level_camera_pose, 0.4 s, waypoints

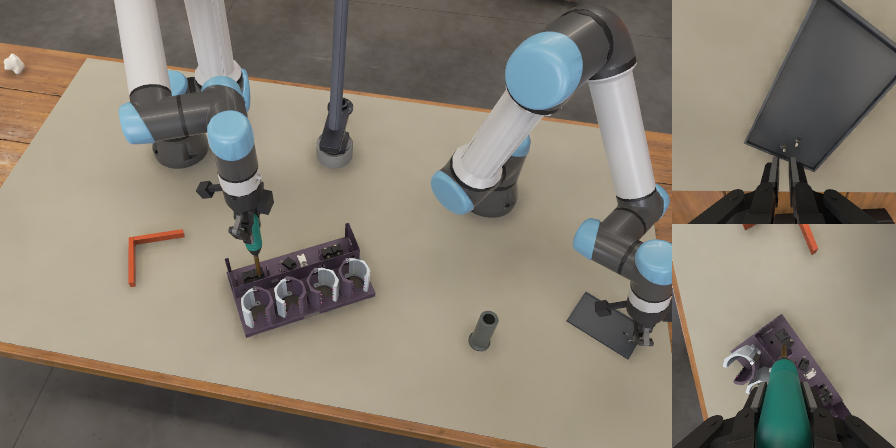R -171 1028 736, 2 100 0, 27 -1 96, 36. L 662 1208 586, 25 97 -5, 19 1 98, 10. Camera 2011, 0 81 59, 100 0 0
R457757434502600500527499596036 L666802397525597495519501598010

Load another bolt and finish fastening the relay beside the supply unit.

R457759434502600500527499596026 L664803397549587491519500598010
